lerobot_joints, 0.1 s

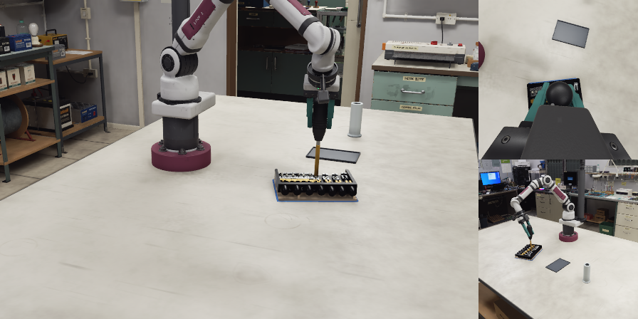R joints 19 35 89 1 85 -155, 400 -33 167, -8 46 -88, 98 18 0, 36. Camera 661 -1350 532, -32 89 -33, 94 34 1
{"j1.pos": 19.0, "j2.pos": 35.4, "j3.pos": 89.4, "j4.pos": 1.0, "j5.pos": 85.2, "j6.pos": -155.4, "grip.pos": 45}

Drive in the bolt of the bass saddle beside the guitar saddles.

{"j1.pos": 19.1, "j2.pos": 35.5, "j3.pos": 89.6, "j4.pos": 1.4, "j5.pos": 84.7, "j6.pos": -155.6, "grip.pos": 0}
